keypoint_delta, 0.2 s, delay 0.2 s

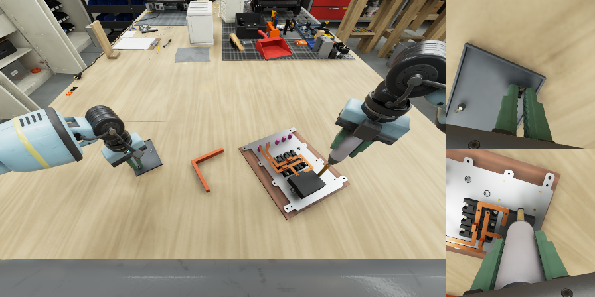R 317 344 269, 0 100 0, 81 0 -58, 36. L -306 509 318, 0 100 0, -73 0 -68, 9. Base. Head 0 52. Camera 528, 0 79 61, 100 0 0

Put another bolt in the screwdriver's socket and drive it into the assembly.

R500499500513499490487500509 L502500500498500510501500491 B500500500
